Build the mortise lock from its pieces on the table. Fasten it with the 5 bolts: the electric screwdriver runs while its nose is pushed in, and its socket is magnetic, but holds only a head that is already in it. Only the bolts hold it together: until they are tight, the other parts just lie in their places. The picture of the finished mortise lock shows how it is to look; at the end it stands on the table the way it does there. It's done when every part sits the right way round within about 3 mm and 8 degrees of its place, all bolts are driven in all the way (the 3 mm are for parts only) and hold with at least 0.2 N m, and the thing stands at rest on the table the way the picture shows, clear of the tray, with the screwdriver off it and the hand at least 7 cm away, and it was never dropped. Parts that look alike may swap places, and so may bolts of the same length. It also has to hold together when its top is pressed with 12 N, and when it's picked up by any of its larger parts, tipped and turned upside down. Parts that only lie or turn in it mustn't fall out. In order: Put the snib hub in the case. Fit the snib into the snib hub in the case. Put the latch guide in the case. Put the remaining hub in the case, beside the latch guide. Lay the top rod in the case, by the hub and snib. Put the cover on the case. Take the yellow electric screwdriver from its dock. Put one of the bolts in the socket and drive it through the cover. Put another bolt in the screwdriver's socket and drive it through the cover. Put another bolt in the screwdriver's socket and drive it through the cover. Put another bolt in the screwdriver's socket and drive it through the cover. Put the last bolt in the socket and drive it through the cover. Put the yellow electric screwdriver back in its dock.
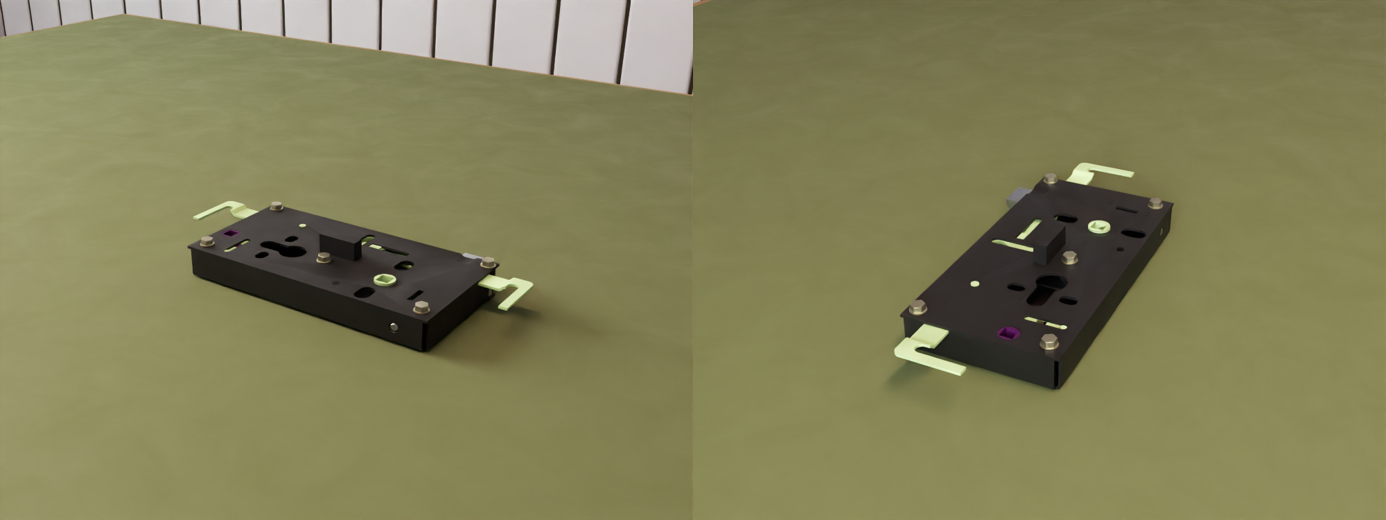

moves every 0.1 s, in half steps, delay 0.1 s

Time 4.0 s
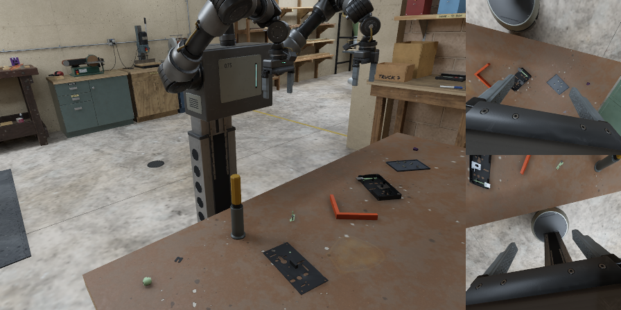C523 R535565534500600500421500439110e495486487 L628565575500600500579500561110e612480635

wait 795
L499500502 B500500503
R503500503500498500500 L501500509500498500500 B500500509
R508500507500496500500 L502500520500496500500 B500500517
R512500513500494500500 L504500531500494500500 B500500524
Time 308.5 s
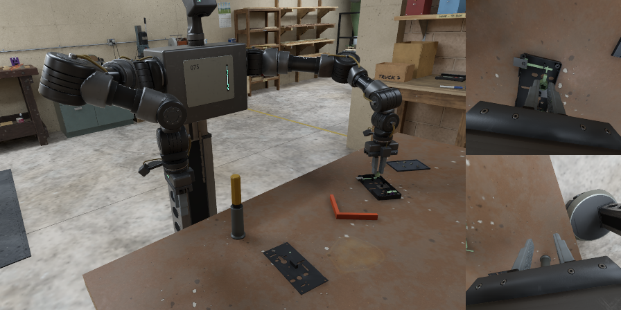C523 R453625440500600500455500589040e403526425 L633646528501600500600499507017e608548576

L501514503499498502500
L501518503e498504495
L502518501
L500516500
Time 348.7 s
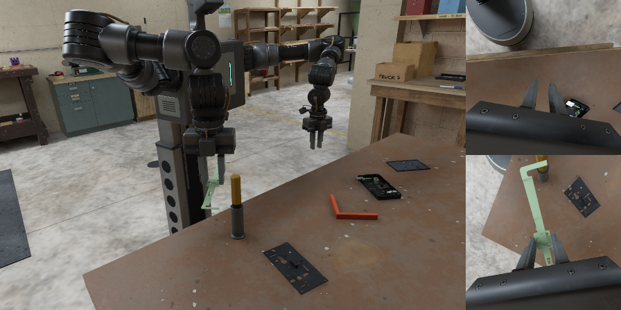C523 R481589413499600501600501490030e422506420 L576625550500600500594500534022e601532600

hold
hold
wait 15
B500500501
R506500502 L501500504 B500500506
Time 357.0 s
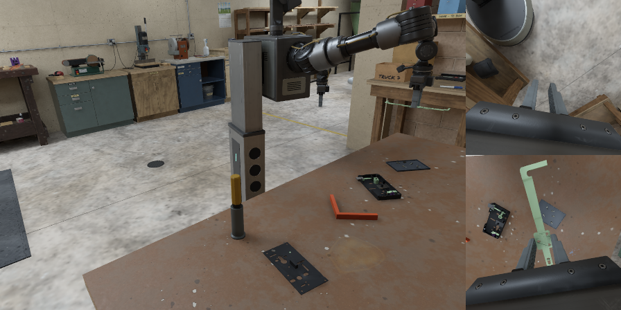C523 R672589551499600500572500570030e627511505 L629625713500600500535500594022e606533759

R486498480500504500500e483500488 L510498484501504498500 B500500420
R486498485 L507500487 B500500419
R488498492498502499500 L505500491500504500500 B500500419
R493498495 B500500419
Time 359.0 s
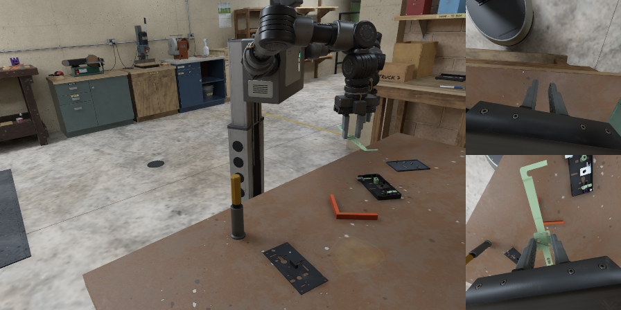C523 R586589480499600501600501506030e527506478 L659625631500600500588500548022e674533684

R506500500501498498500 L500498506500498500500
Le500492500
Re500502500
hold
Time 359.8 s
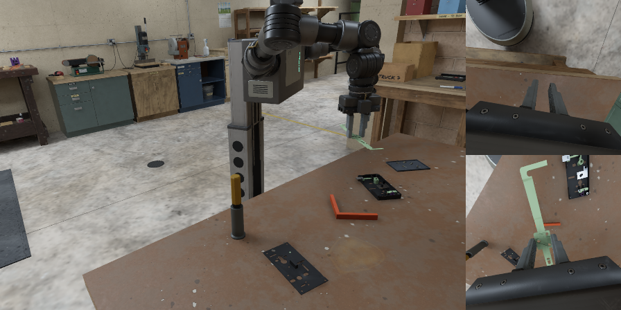C523 R589589481500600501600500508030e529506478 L659625633500600499587500549022e674533687

hold
hold
hold
hold
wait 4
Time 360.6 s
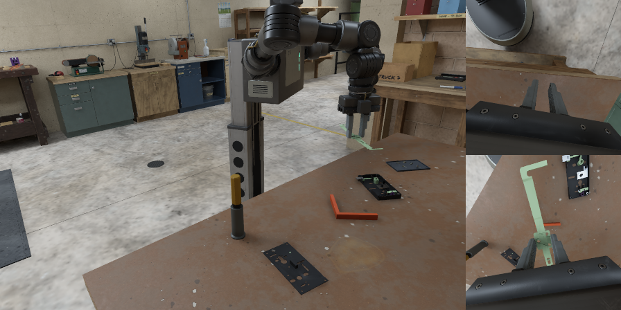C523 R589589481500600501600500508030e529506478 L659625633500600500587500549022e674533687

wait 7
R501502503
R504506506
R514518514
R529540527
R541560540
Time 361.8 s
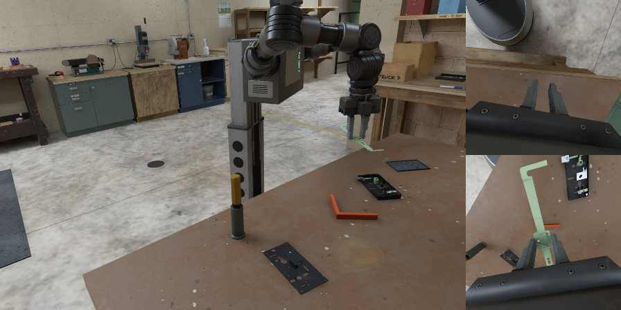C523 R591593484500600501600500508030e533507478 L659625633500600500587500549022e674533687

R550574550 L500500500
R555580556
R554582557
R556580556e582538519
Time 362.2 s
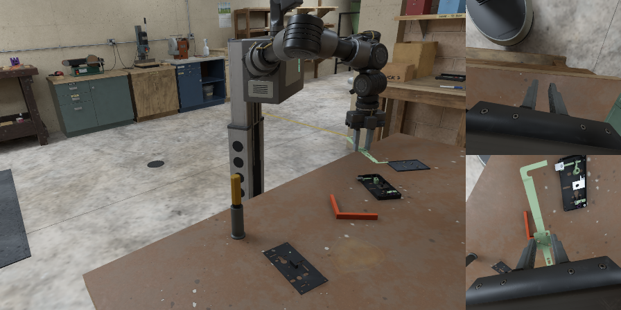C523 R602608494499600501600501508030e548515479 L659625633500600500587500549022e674533687

R556580556
R556580556
R556582556
R556582556
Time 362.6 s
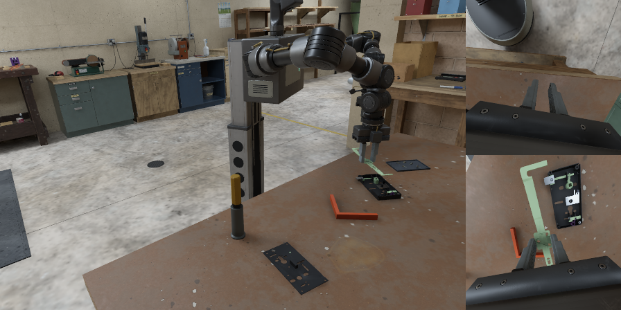C523 R613625506499600501600500508030e565524485 L659625633500600500587500549022e674533687

R555580554
R551576552
R544570543e561550543
R533560533
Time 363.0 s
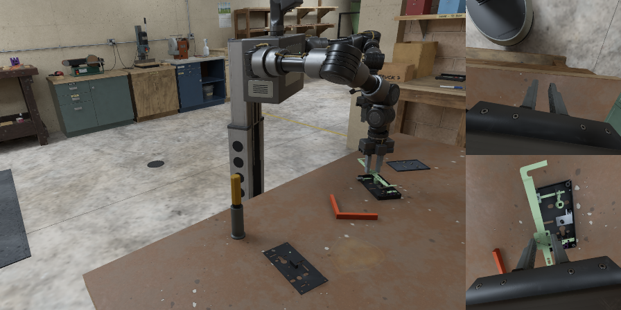C523 R622639515499600501600500508030e576534491 L659625633500600500587500549022e674533687

R520548522
R511536512
R507518505
R503508503
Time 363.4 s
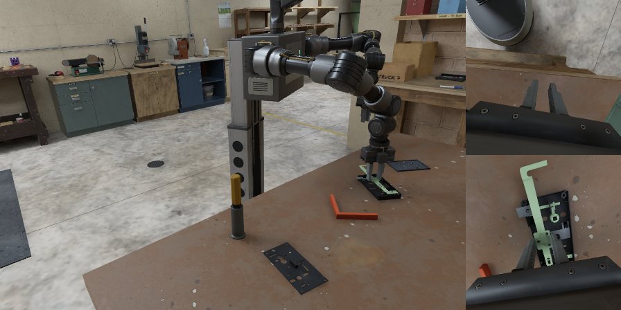C523 R627649519500600501600500508030e583542497 L659625633500600500587500549022e674532686

hold
hold
hold
R501498498499500502500
hold
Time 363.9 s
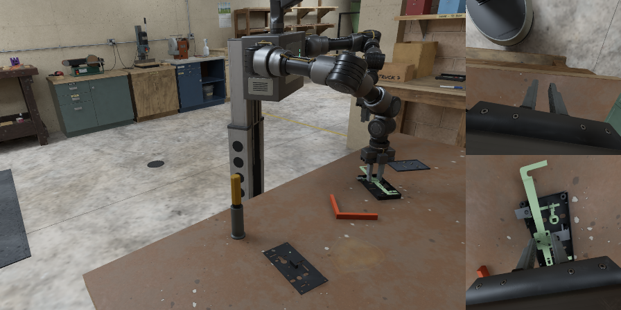C523 R627649519500600501600500508030e583542497 L659625633500600500587500549022e674532686

R500498500
hold
hold
hold
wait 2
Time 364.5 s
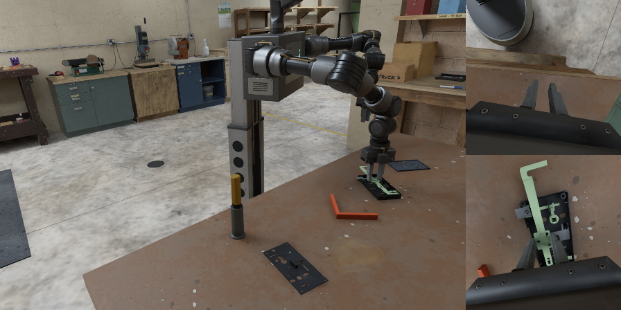C523 R627649519499600501600501508030e583542497 L659625633500600500587500549022e674532686

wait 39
R497504497
R492508493
R488514487
R488514487
R491514490
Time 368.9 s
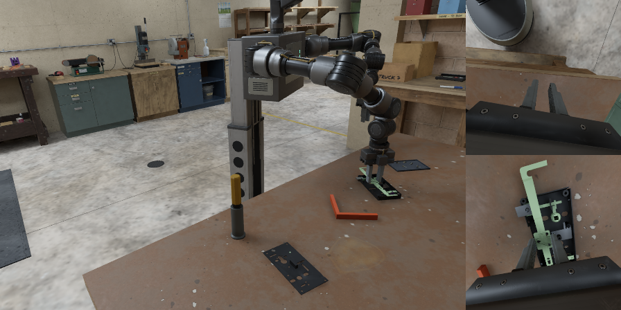C523 R626650518499600501600501508030e582543497 L659625633500600499587500549022e674532686

R497512497
R500510500
R504504501
R504504501
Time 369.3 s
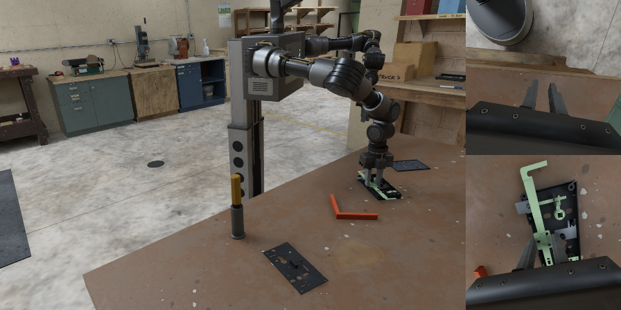C523 R625653517499600501600501508030e582545496 L659625633500600499587500549022e674532686

hold
hold
hold
hold
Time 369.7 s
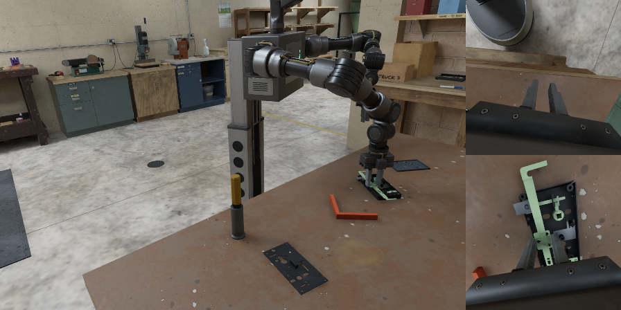C523 R625653517499600501600501508030e582545497 L659625633500600499587500549022e674532686

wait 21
R498502499500500500514
R498502499500500500507
hold
R500502500
hold
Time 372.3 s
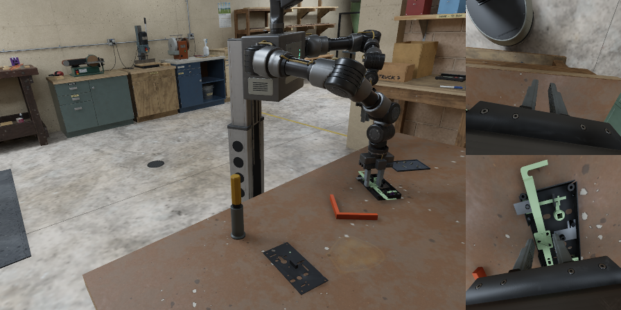C523 R625653517499600501600501508037e582545496 L659625633500600500587500549022e674532686

hold
R500498500
R500496500
R500492500
R500484500
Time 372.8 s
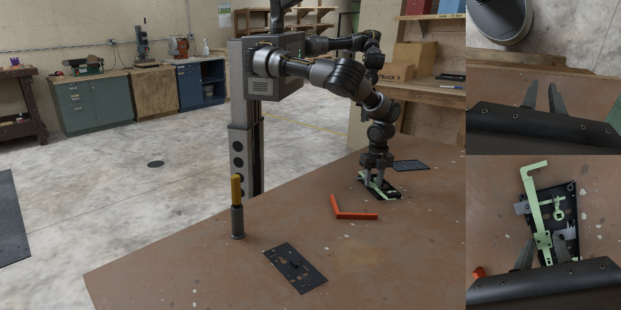C523 R625653517499600501600501508037e582545496 L659625633500600500587500549022e674532686

R500474500
R500466500
R500470500
R499482502
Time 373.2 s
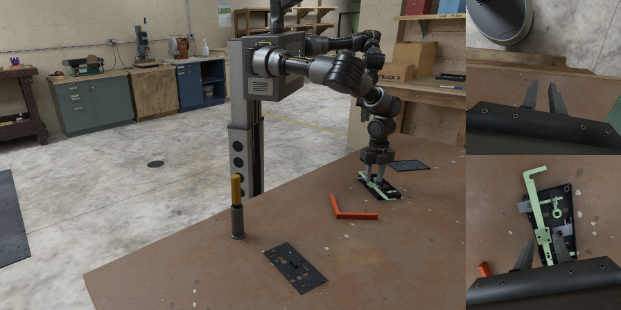C523 R625647517499600501600501508037e581541495 L659625633500600499587500549022e674532686

R500494500
hold
hold
hold
hold
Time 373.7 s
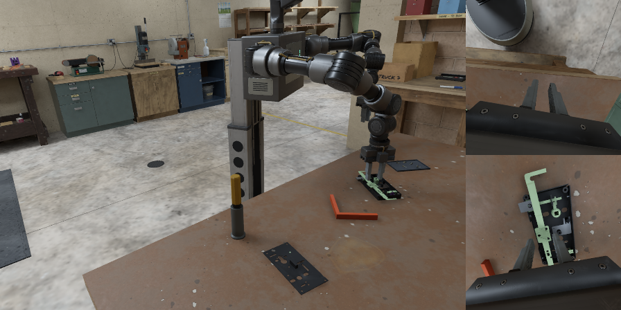C523 R625646517499600501600501508037e581540495 L659625633500600499587500549022e674532686

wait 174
R498498499
R497494497
R493486491
R483472483
R470462470500508500487
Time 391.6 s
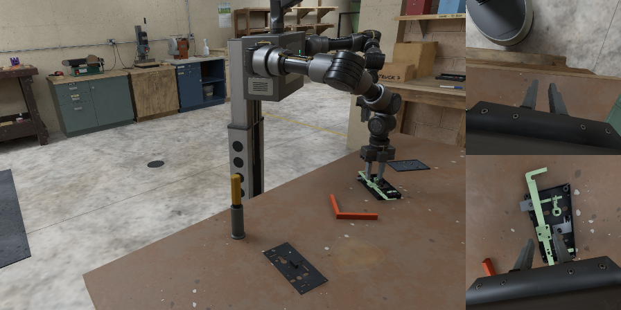C523 R624645516499600501600501508037e580539494 L659625633500600499587500549022e674532686

R457462453500522500500
R443472439500538500500e434478453
R432486429500554500500
R424498420500564500500
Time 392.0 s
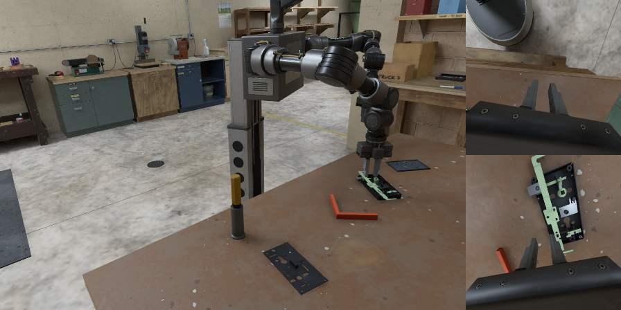C523 R615638506500600501599500489024e566534484 L659625633500600499587501549022e674532686

R421504417502570501500
R423500417502572501500e408502461
R421500417500572500500
R421500417499570502500
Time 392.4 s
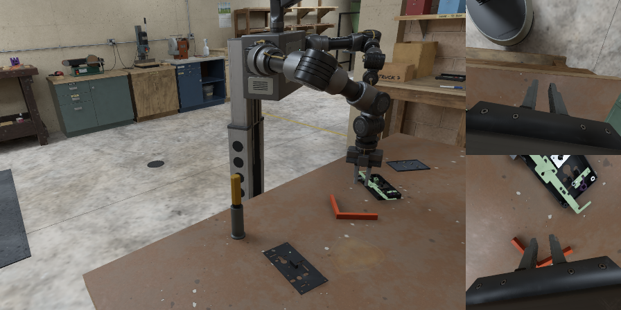C523 R599638489500600502582501443024e547535476 L659625633500600499587500549022e674532686

R419502416499572502500
R423502417502572501500
R421502417502572501500
R421502417500572500500
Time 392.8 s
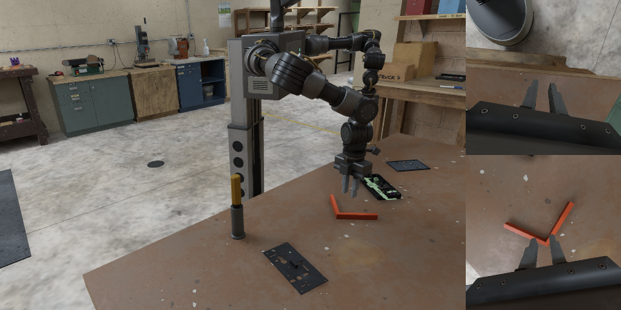C523 R585638474500600502550501414024e533536473 L659625633500600499587501549022e674532686

R423502417499570502500e436502494
R423502417501572503500
R424500416501572503500
R424500416500570500500
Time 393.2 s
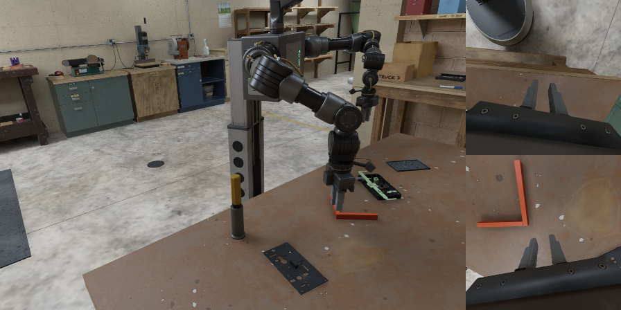C523 R570639457500600503502503400024e520538471 L659625633500600500587500549022e674533687

R421502417499570502500
R421500417501572503500e476504502
R423500417501572503500
R425500418500570500500
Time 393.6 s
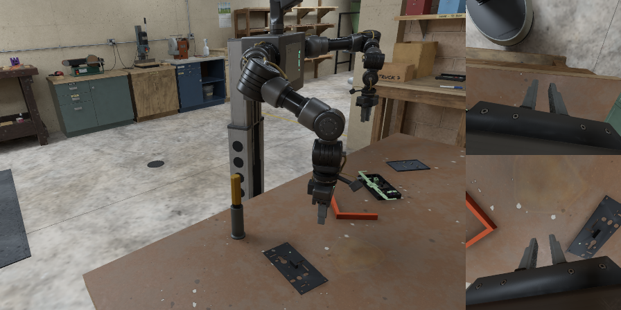C523 R554639440501600503453503412024e512539472 L659625633500600499587500549022e674532687

R426502421499568502500
R431510425499560502500
R442520437501544503500
R454530450499526502500e554542504
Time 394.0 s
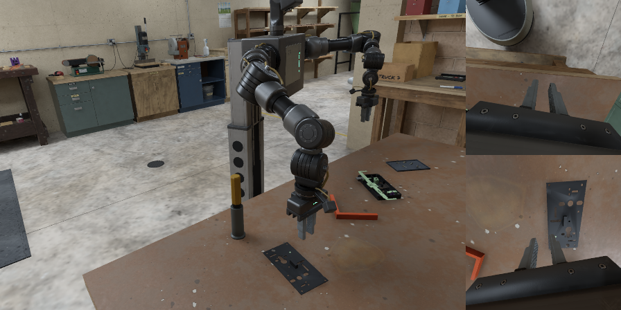C523 R538640422502600504416503446024e515545472 L659625633500600499587500549022e674533687

R467534463499512502500
R477530475
R486520486
R494508494
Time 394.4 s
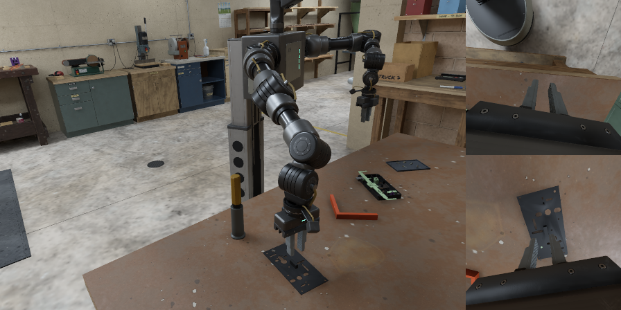C523 R532646416501600504412503454024e524553473 L659625633500600500587500549022e674532686

R497502497498500499500
hold
hold
hold
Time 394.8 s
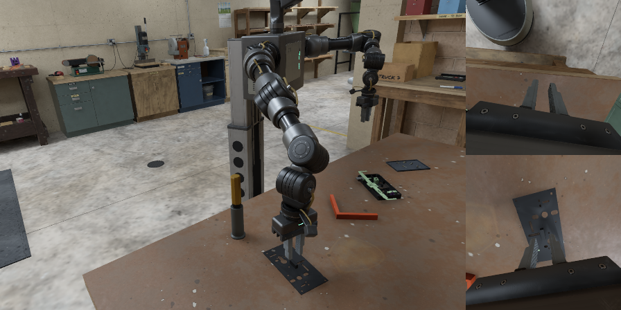C523 R531647415501600503412503453024e525554473 L659625633500600500587500549022e674532686

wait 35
R500502500
R499508502
R501518503
R501528503
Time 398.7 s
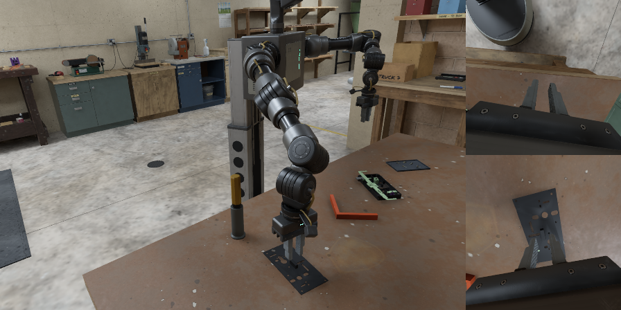C523 R531648415501600503412503453024e525556474 L659625633500600499587500549022e674532686

R501530503
R501526503
R502520501498500499500
R500518500
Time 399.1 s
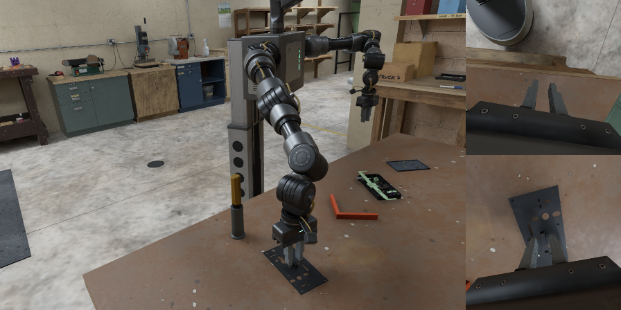C523 R531654416501600503412503453024e527561475 L659625633500600500587500549022e674532686

R500514500
hold
hold
hold
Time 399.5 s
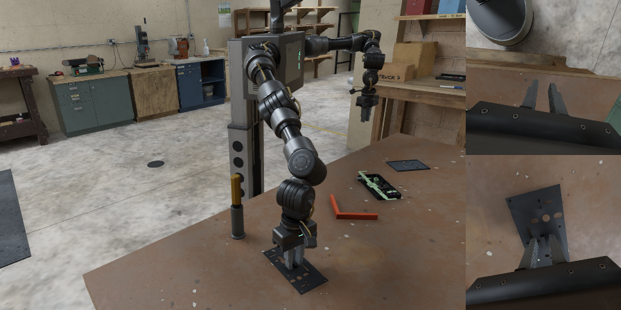C523 R531656415502600503412503453024e527562476 L659625633500600500587500549022e674532686

hold
hold
hold
R500500500500500500476
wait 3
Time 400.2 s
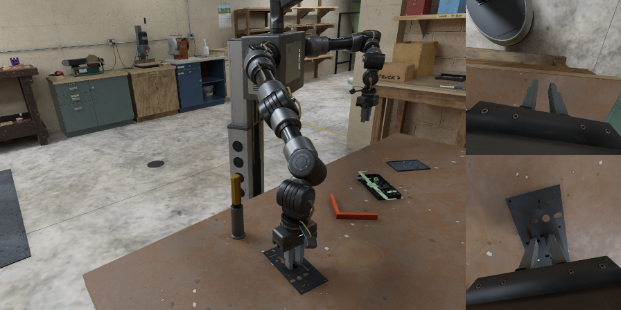C523 R531656415502600503412503453009e527562476 L659625633500600500587500549022e674532686

hold
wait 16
R500498500
R501494503
R504486506
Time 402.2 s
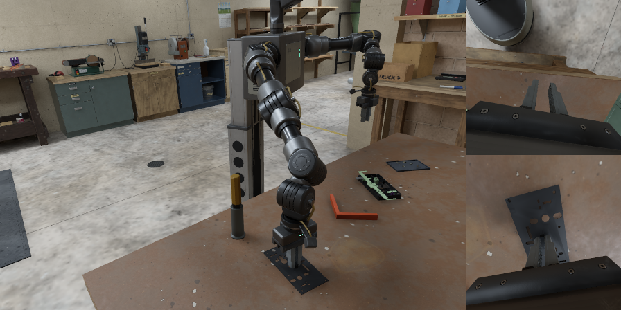C523 R531656416502600503412503453007e527562475 L659625633500600500587500549022e674532686

R509468512
R515452518
R519444524501498498500
R527450533501488498500
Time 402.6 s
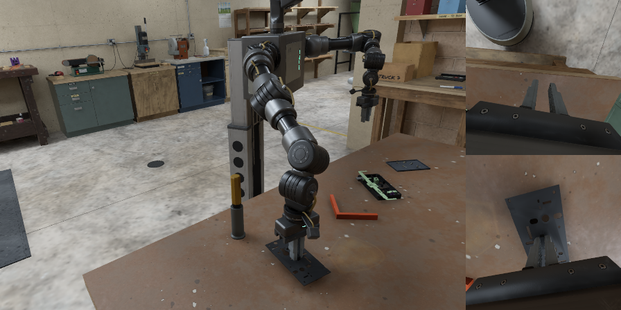C523 R534648418502600502412503453007e519552473 L659625633500600500587500549022e674532686

R539460546500472500500
R553472561500456500500
R567484575501440498500e473468499
R572492583501432498500
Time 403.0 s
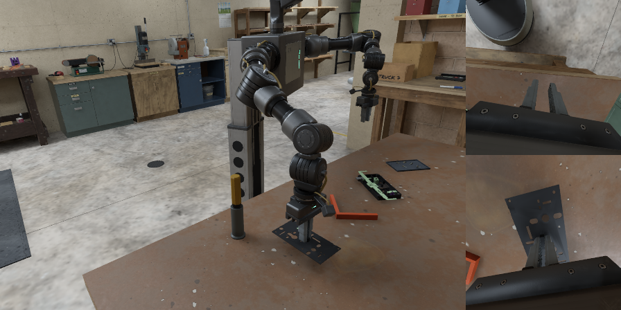C523 R544642430502600502429503430007e510543472 L659625633500600500587500549022e674532686

R575496586499428497500
R575498586499426497500
R575498588498424499500
R573496587500426500500
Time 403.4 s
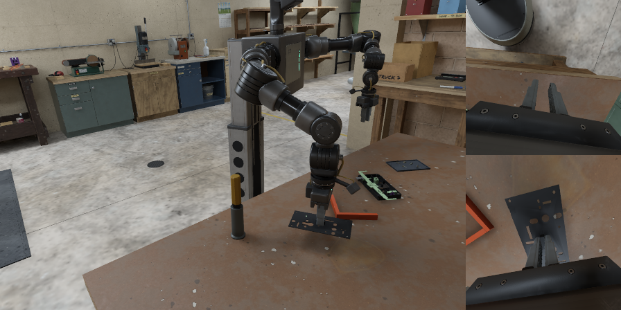C523 R559642447501600501473502404007e512541472 L659625633500600500587500549022e674532687

R575496588500426500500e545490499
R574498586501428498500
R569498580499434497500
R562500575498438499500
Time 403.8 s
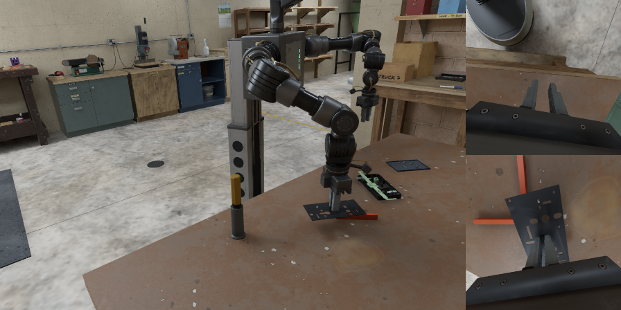C523 R573642464501600501523501403007e521540471 L659625633500600500587500549022e674532686

R567498579500434500500e566494504
R572498583500428500500
R574496586500426500500
R574496586498426499500
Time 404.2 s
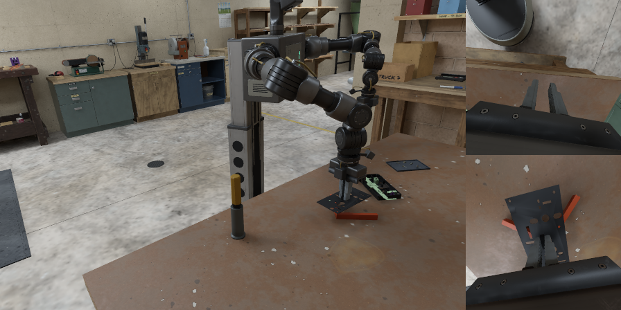C523 R588641481501600501566500425007e536539473 L659625633500600500587500549022e674532687

R573498587499426497500
R574498586501426498500e592492528
R574496586500426500500
R572498583498430499500
